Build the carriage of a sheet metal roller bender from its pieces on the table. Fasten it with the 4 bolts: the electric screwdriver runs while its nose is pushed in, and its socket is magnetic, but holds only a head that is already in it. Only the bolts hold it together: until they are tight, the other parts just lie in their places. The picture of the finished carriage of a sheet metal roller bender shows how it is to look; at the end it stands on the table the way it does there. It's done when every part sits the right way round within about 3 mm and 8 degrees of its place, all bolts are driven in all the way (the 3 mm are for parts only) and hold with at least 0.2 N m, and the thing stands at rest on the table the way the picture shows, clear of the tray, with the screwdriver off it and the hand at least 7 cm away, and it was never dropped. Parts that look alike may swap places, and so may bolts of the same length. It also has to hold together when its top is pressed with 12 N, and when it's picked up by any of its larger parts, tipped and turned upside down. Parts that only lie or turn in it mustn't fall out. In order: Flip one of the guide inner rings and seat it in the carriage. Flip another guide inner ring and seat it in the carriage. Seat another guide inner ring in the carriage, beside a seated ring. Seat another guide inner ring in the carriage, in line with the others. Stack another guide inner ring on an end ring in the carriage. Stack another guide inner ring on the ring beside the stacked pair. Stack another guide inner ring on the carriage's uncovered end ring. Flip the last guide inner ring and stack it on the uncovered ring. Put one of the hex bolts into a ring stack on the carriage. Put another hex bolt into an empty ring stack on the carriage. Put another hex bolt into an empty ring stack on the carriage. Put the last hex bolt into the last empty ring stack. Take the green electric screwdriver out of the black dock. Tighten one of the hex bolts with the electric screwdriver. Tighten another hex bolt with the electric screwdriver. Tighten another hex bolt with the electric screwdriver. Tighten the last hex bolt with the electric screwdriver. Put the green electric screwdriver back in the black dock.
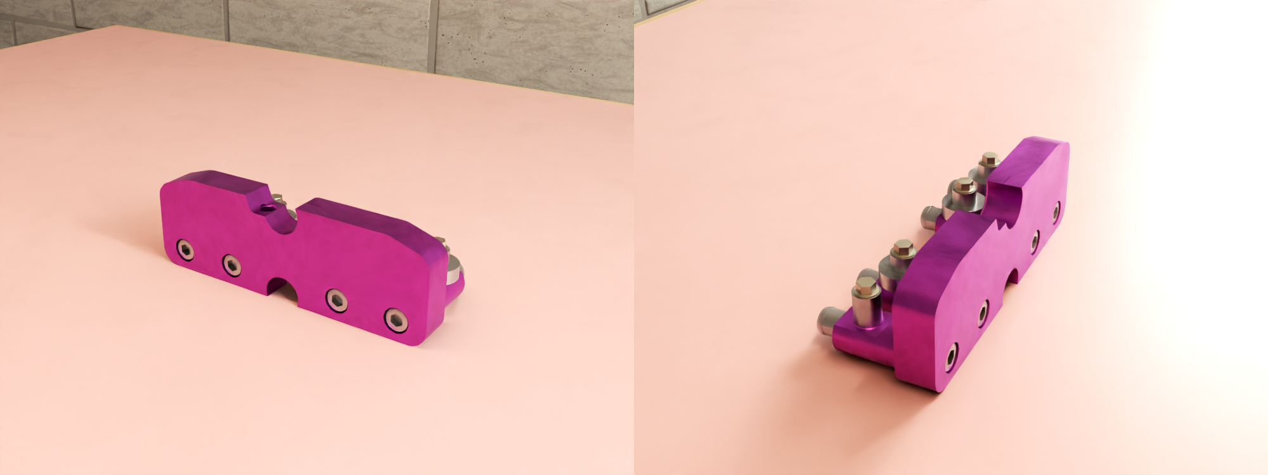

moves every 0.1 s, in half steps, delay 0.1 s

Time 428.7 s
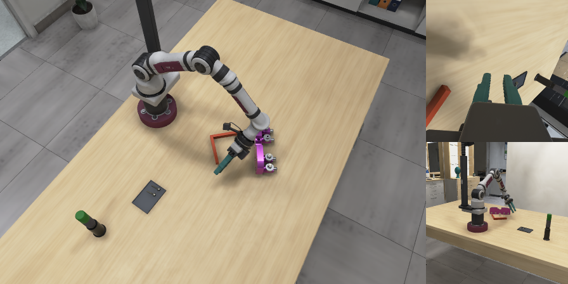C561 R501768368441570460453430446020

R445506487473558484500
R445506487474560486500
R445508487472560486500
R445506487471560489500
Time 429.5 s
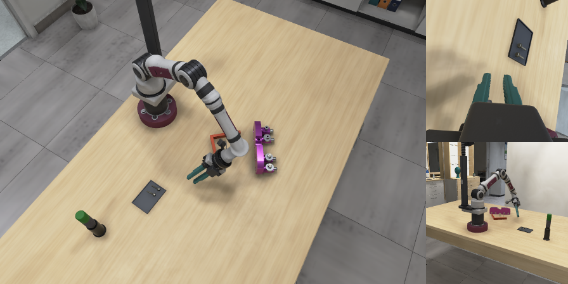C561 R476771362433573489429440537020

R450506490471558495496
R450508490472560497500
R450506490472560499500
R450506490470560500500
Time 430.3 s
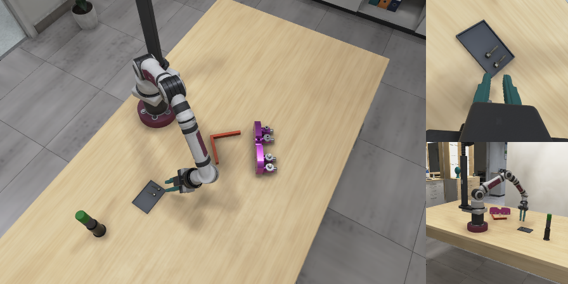C561 R453773357440578517495475597019

R452508491474558505500
R452510489477554506500
R464518493482540504500
R480526498489524504500
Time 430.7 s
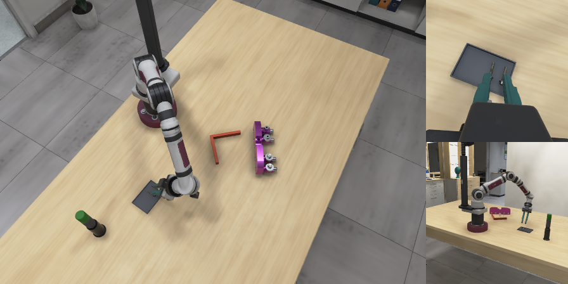C561 R442775355447580527538494592019

R494520500494510502500
R499506498
hold
R500500500
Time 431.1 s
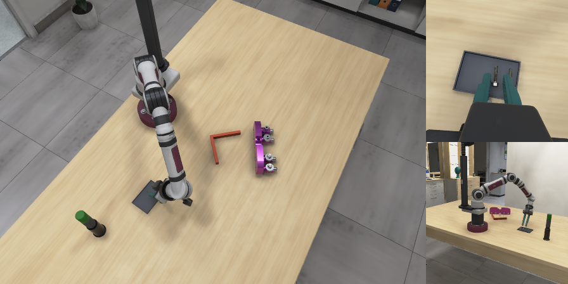C561 R440779354449581529549500587019

hold
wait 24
R500504500
R498516501
R496522501
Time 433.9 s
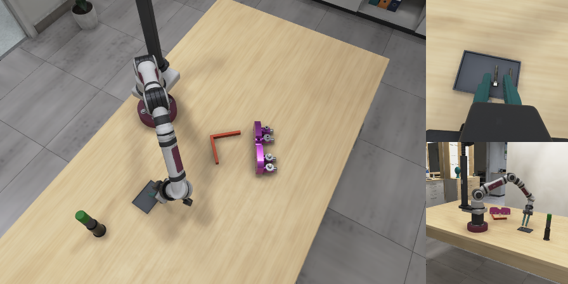C561 R440780354449581529548500588019

R497518499
R499512498
R500510500
R500506500
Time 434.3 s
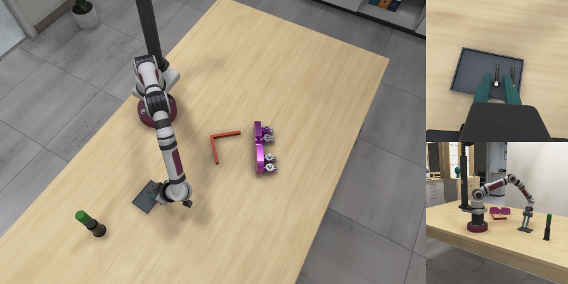C561 R439783354449581529549500587019

hold
R502500499500500500482
hold
hold
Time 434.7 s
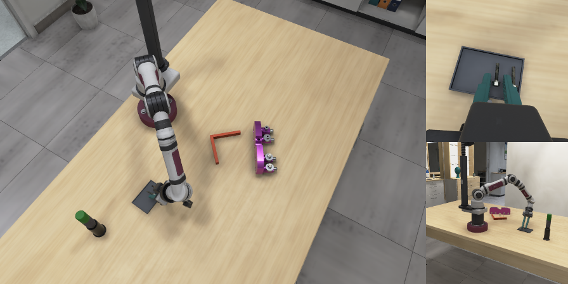C561 R439784354449581529549499587018

hold
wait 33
R500488500500498500500
R501476502502496499500
R513476508510484499500
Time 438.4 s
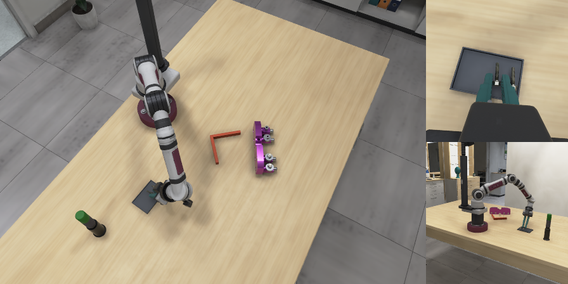C561 R439782354449581528547499588014

R529480516518468498500
R540486524524454496500
R548486528530444496500
R550486529534442495500
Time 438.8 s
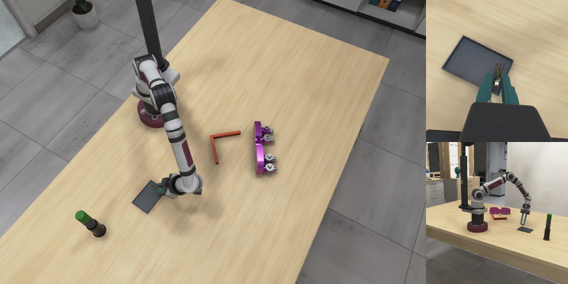C561 R446778358443579524521486597014

R549488532535442497500
R550488534533442497500
R551486533533442497500
R551484531535442498500
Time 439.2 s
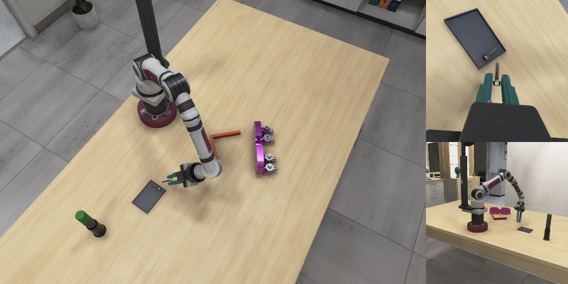C561 R457775365435575515477462590014

R552484529534442501500
R552486529535442503500
R551488531535440503500
R550486529533442504500
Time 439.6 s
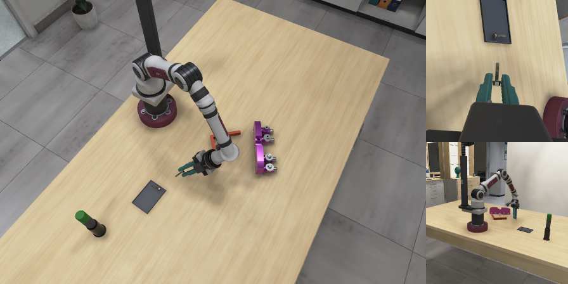C561 R469772372430571503443441558014

R552484529534442505500
R553484532534442507500
R553484532532442508500
R553484532532442508500
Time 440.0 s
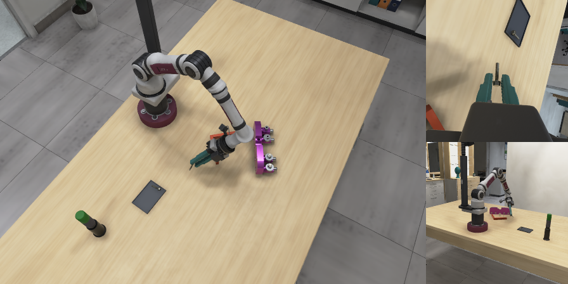C561 R481769379429569488430430512014

R553486532533442510500
R553486532532442512500
R556484534530442513500
R557482536530442515500
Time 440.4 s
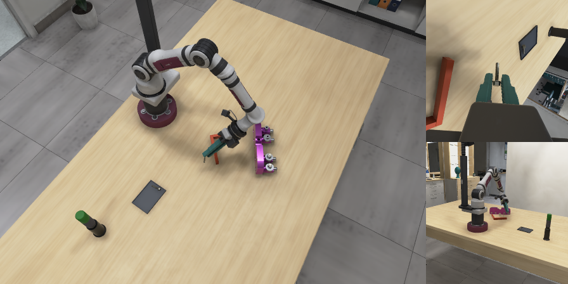C561 R493765386432568472442427464014

R556482534529442516500
R558484533529442516500
R558486533529440517500
R560484534528440520500
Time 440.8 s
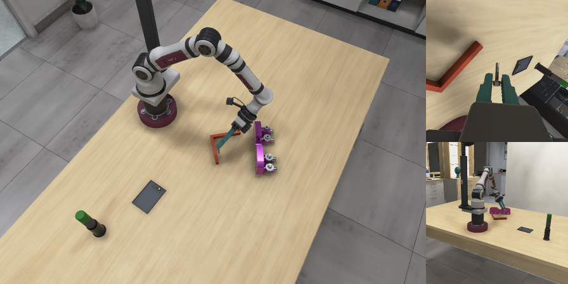C561 R506762394439567458475434429014

R562482534526440521500
R563480536524442521500
R565480537522440522500
R567482536523440524500
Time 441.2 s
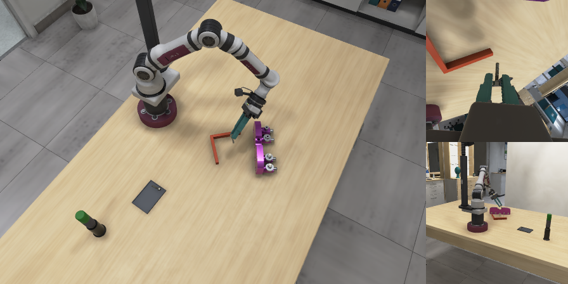C561 R519758402450567445521448417014

R567482536521440525500
R568482538519440525500
R569482540517440526500
R573480541515440526500
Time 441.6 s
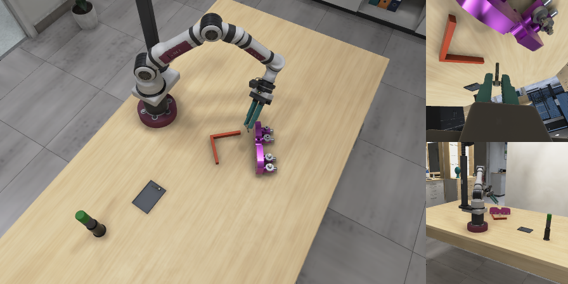C561 R534753411465568436565469431014

R576480542513440527500
R576490544512438530500
R571508541510442528500
R552544529506458519500
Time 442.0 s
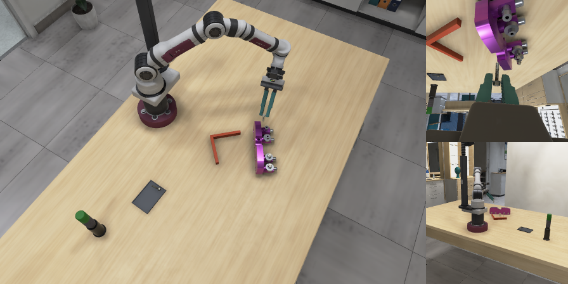C561 R550750421480569430594493466014

R528578514503478508500
R510576505503492501500
R504556501
R502530499
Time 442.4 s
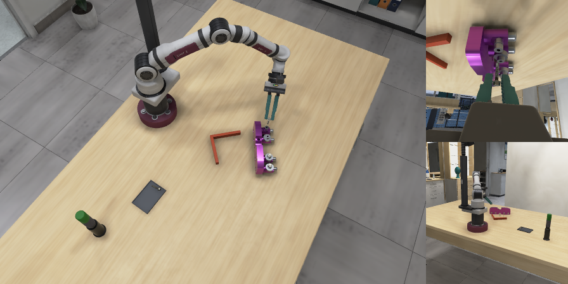C561 R555764424486569429598500480014

hold
R500502500500500500500
hold
hold
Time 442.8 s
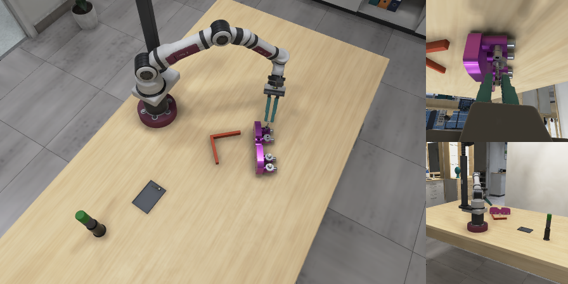C561 R555767424486569429598500480014

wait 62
R498504501
R497508499
R497508499
R499506498
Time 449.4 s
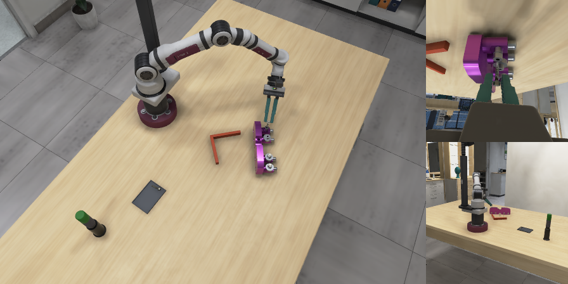C561 R555768424486569429598500480014

R500506500
R500504500
R500504500
R500504500
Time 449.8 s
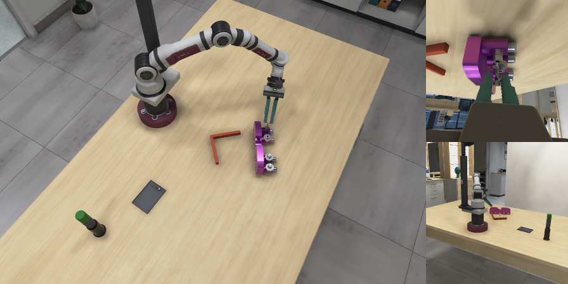C561 R555769424486569429598500480014

R500504500
R500504500
hold
hold
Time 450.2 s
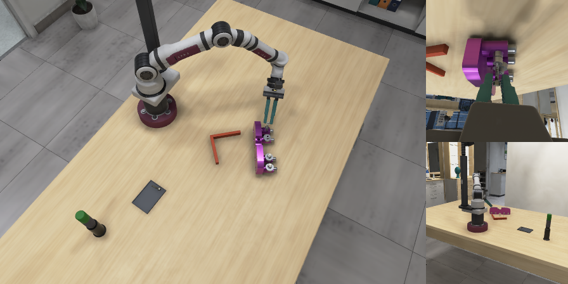C561 R555770424486569429598500480014

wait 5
R501504502
R501508502
R501510502
R503510501
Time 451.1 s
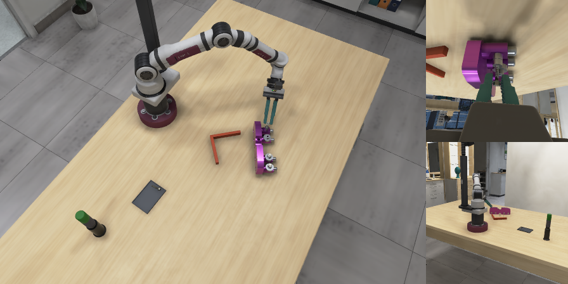C561 R555771424486569429598500480014

R503510501
R500510500
R499510498
R499510498
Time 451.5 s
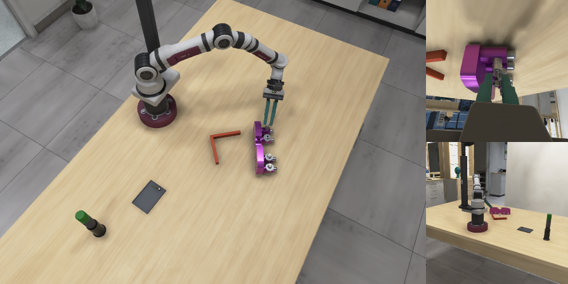C561 R555773424486569429598500480014

R500510500
R498508501
R498504501
R500502500500500500515
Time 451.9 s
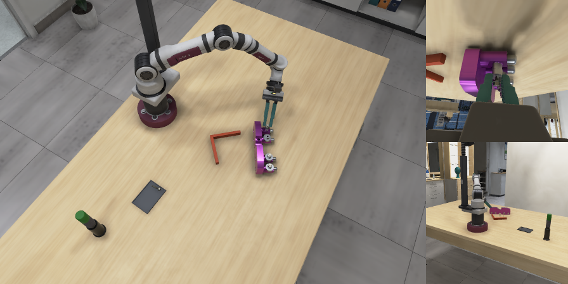C561 R555775424486569429598500480014

R500500500500500500507
hold
hold
hold
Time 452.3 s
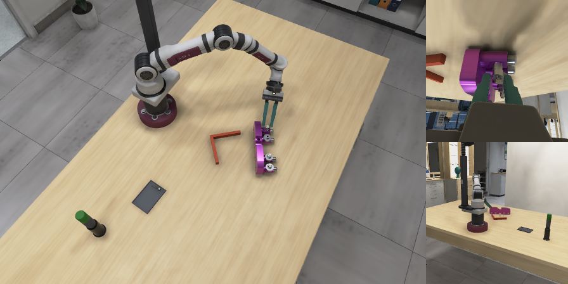C561 R555775424486569429598500480021

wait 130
R501494502
R502484506
R501468508
R500452506
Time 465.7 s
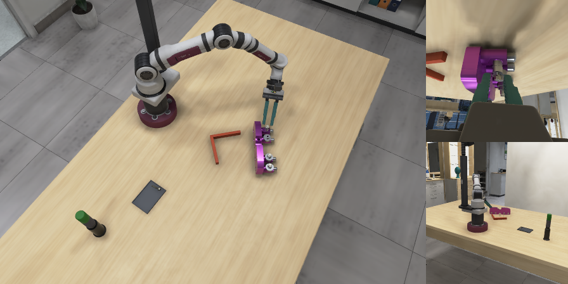C561 R555772425486569429598500480021

R488448496498512494500
R463456477494534483500
R441472463492550475500
R433490458490558472500
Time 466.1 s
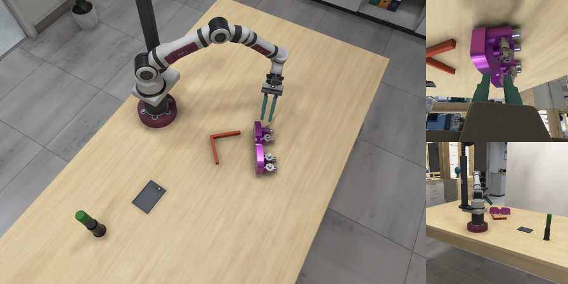C561 R550763422481569430593490465021

R431502458488560470500
R429506461487560473500
R430506463485562474500
R431508464482562472500
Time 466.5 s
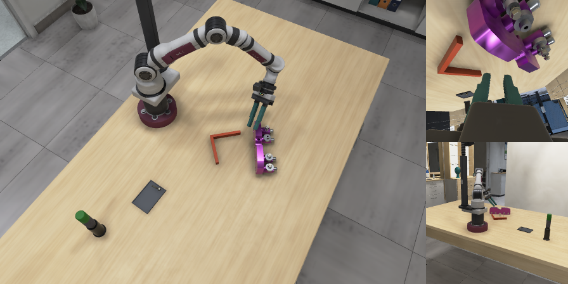C561 R535763413466569436565468431021

R435510463480562473500
R436510463479562475500
R436510463478562478500
R436508463476560479500
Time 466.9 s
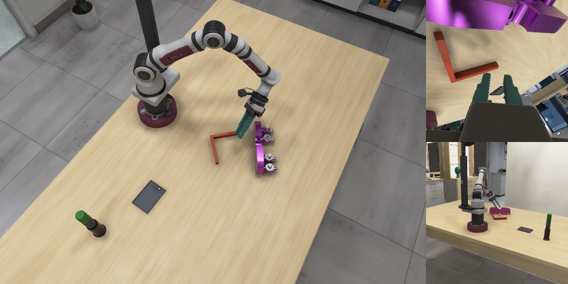C561 R521765405452569445520447417021

R437508464476560479500
R440508468474560479500
R443508469475560481500
R443508469473560482500
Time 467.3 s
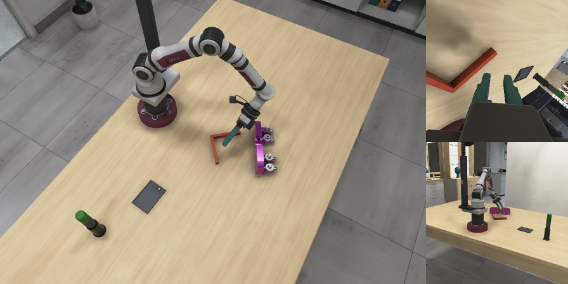C561 R508767397441568457474433430021

R443506469471560484500
R443506469471560484500
R443506469470558487500
R445506470471558489500
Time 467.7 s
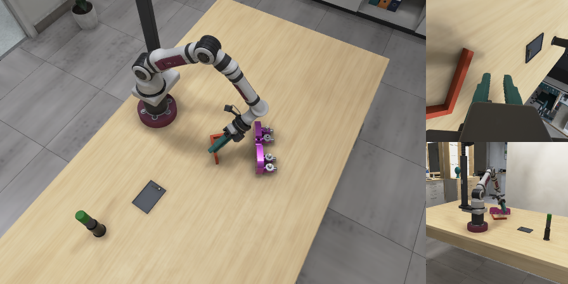C561 R496768390433569472440428465021

R445506470471560489500
R445506470469558489500
R448506471468558492500
R450506473468560492500
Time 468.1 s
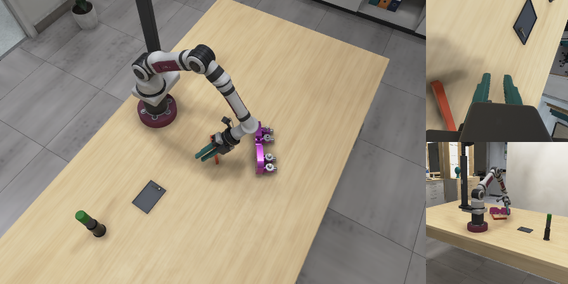C561 R483769383430570487429431512021

R450506471468558494500
R452506470467558496500
R452506470467560496500
R450506473467558496500
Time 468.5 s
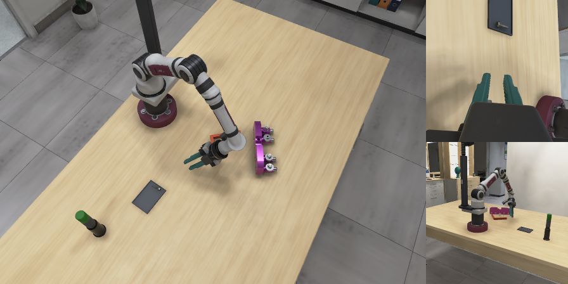C561 R472771376430572503443442558021

R450508473468558498500
R452508472468558500500
R450506473469558502500
R450504473467558503500
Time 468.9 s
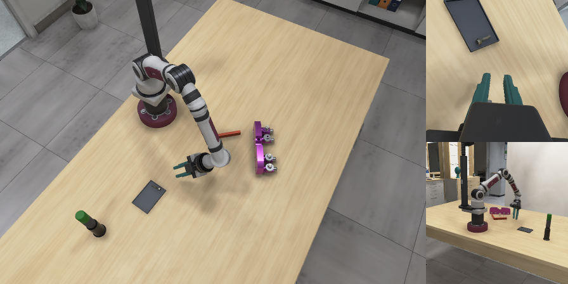C561 R461772370436575516477461589021

R450506473467558503500
R452506472468558505500
R454506471470558506500
R455508473470558506500
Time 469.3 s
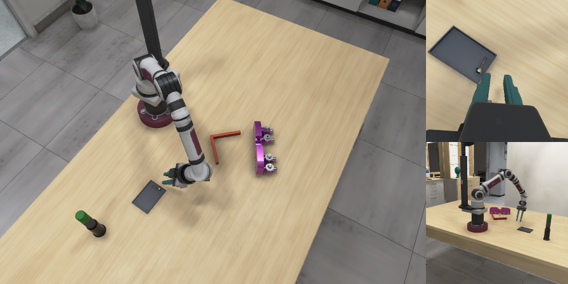C561 R450773364443578526521483596021

R461516478475548507500
R474526486482530504500
R487526494491514503500
R497514499496504501500
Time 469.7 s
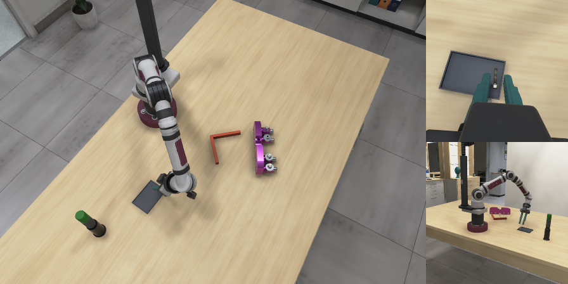C561 R443777360450581530550499586021

R500502500
hold
R500500500500500500500
hold
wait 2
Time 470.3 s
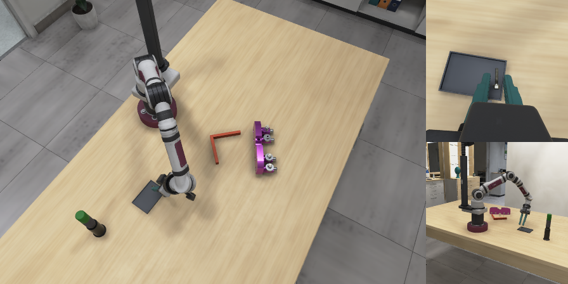C561 R443778360450581530551500586021

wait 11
R502506499500496500500
R504518499500492500500
R502524499500492500500
R500520500
R500514500500498500500
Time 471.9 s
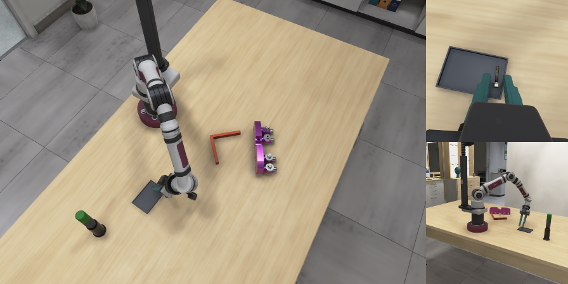C561 R443782360448581528548500588021

R502510499
R502506499
hold
R500502500499500498480
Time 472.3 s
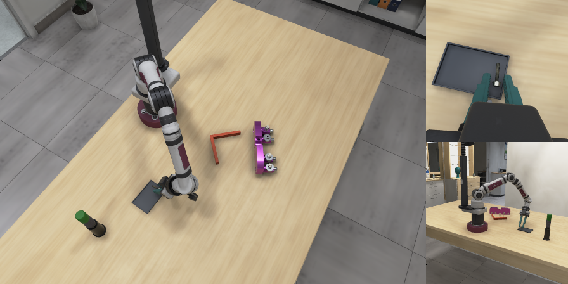C561 R443784360448581528547500588021

hold
R500502500500500500500
hold
hold
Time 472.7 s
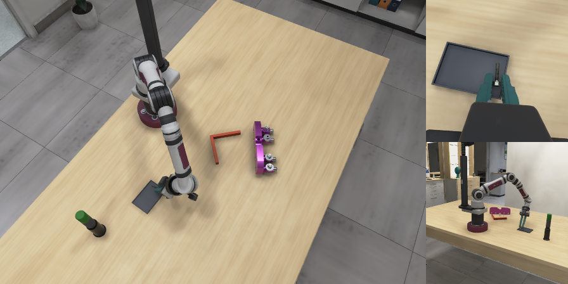C561 R443784360448581528547500588014

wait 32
R500494500
R500480500502498499500
R508474504506486498500
R523480511514472497500
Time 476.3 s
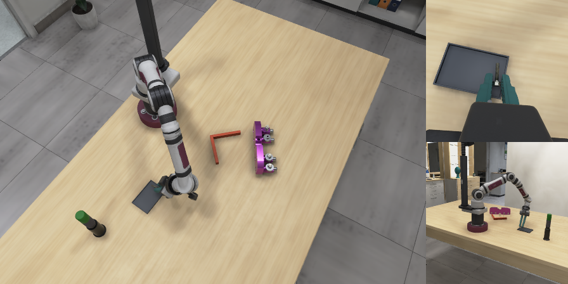C561 R444782360448581528546499589014

R536486517522458497500
R543488521526448495500
R546490522528442497500
R548490522530442496500
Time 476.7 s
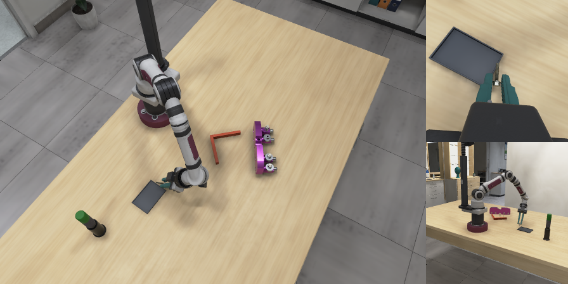C561 R451778363443579522517485597014

R548488522530442496500
R548490522531442498500
R548490522532442500500
R548488522532442500500
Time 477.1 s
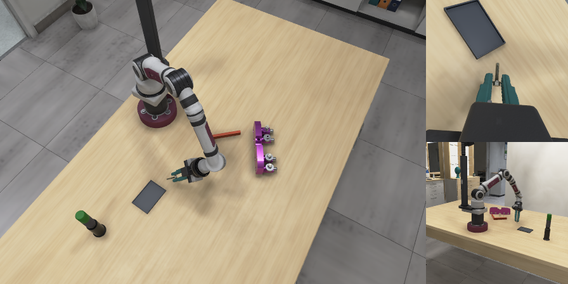C561 R461776368436576512473464589014

R548488524532442502500
R548488524530442502500
R550486523531442504500
R551486525531442504500
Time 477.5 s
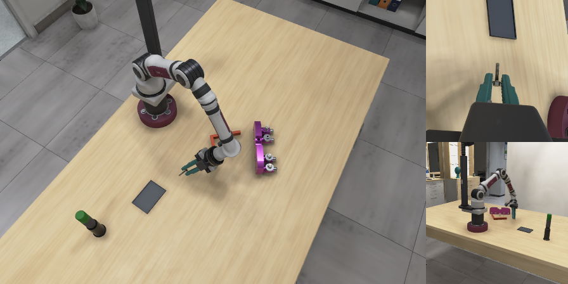C561 R472774373433574499440446558014

R551488525530442507500
R550490523530442509500
R550490523530442509500
R550490523529442509500
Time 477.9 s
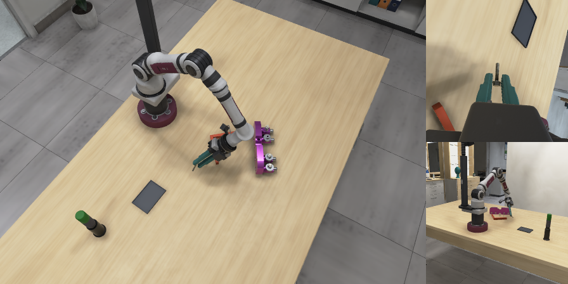C561 R484771378432572485427433513014

R550490523529442511500
R551490525530442513500
R553490526528442514500
R553488526526442514500
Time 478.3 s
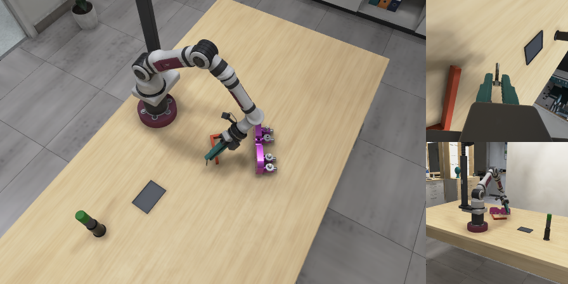C561 R495769384436571471438430466014

R555486526527442516500
R557486525527442518500
R557488525525442519500
R557488525524442519500
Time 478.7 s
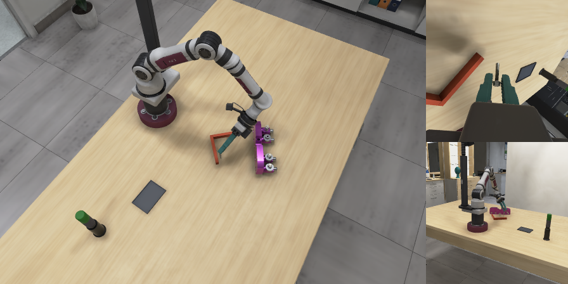C561 R507766390443570458470434431014

R558488527522440520500
R558486527522440522500
R560486526521442525500
R562486527519442525500
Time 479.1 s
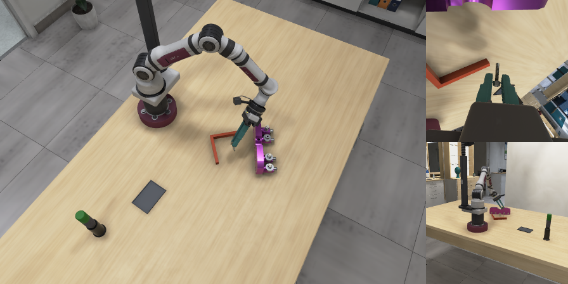C561 R520763396453570446516447417014

R562486527517442526500
R562486527515440526500
R562488527515440526500
R565488530513442527500
